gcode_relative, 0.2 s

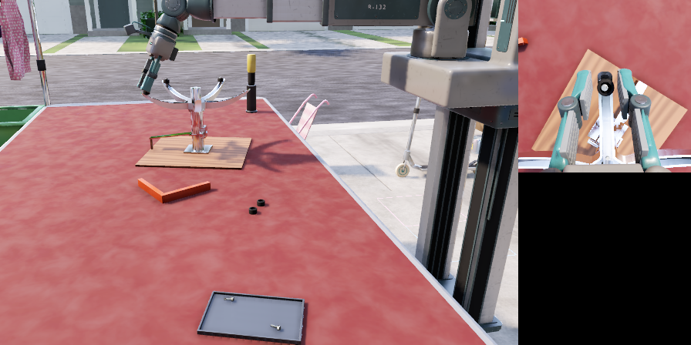R 838 -150 219, 43 13 -89, 29 -96 0, 26. Base. Camera 783 1169 456, -19 -91 -36, -98 20 0

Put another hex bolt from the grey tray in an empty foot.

G91 G1 X-1.5 Y0.3 Z9.0
